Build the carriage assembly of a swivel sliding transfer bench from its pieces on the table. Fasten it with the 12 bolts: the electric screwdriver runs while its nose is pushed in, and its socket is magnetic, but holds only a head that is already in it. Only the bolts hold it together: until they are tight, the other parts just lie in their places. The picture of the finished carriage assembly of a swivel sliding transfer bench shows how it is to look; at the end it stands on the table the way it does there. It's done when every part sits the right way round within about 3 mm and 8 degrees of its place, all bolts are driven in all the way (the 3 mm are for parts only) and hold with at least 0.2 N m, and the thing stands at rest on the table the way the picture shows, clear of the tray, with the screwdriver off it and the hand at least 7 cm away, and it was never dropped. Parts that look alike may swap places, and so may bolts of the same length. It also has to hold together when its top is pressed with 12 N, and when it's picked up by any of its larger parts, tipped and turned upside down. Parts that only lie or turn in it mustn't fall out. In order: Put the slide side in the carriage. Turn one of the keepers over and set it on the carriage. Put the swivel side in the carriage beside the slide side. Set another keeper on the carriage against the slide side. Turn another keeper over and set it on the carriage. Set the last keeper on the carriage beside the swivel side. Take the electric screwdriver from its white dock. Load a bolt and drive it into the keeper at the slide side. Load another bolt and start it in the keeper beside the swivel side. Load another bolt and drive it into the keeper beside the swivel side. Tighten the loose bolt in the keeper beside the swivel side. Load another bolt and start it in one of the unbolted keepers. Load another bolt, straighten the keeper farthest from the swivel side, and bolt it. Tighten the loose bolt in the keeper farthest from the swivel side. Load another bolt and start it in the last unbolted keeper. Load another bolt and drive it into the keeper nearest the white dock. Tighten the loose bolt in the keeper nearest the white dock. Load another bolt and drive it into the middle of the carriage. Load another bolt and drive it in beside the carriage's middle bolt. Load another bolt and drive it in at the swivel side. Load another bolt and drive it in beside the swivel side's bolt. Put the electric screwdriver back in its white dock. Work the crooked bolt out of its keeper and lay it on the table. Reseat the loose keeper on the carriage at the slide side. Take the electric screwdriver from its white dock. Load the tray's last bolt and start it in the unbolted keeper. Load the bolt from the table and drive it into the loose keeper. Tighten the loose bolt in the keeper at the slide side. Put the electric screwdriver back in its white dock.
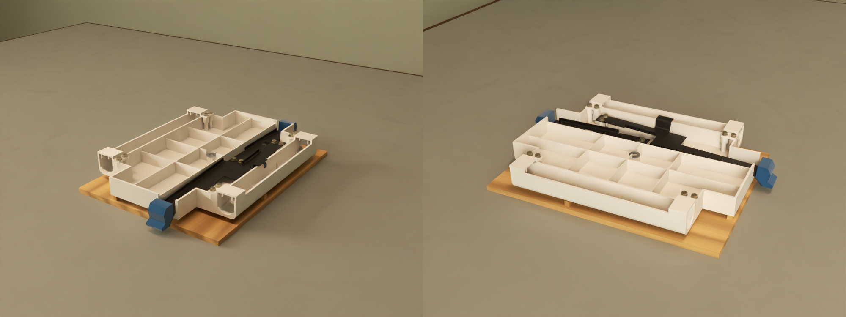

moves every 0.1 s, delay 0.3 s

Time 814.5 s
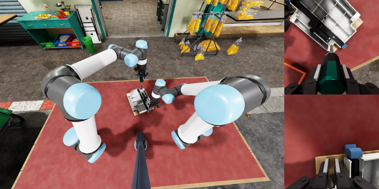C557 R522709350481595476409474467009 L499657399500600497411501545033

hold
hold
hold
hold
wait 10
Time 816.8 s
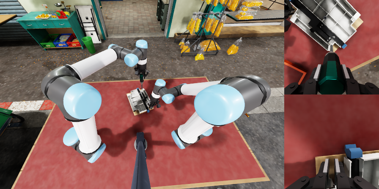C557 R522709350481595476409474467009 L500657399500600497411501545033

hold
L500501500
hold
L500500500
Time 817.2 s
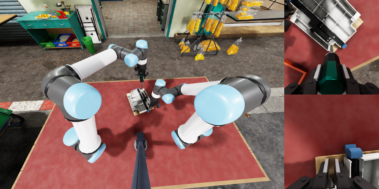C557 R522709350481595476409474467009 L500657399500600497411501545033

L500500500
L500501500
hold
L501500500
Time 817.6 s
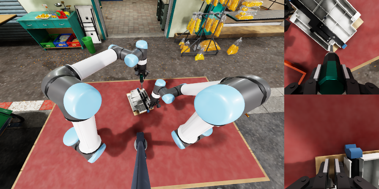C557 R522709350481595476409474467009 L500658399500600497411501545033

L501500501
L500501501
hold
hold
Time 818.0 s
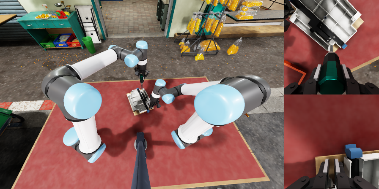C557 R522709350481595476409474467009 L500658399500600497411501545033

hold
hold
hold
hold
L500501501
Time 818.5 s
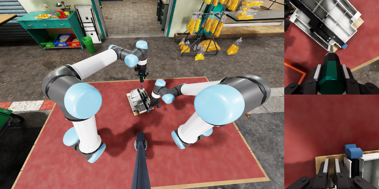C557 R522709350481595476409474467009 L500658399500600497411501545033

hold
L499501500
L499500499
L500501499
L501501499
hold
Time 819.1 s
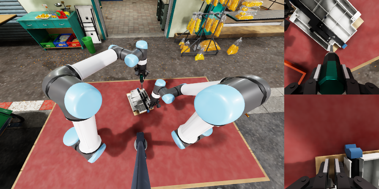C557 R522709350481595476409474467009 L500658400500600497411501545033

L501501500
L501501501
hold
L500500501
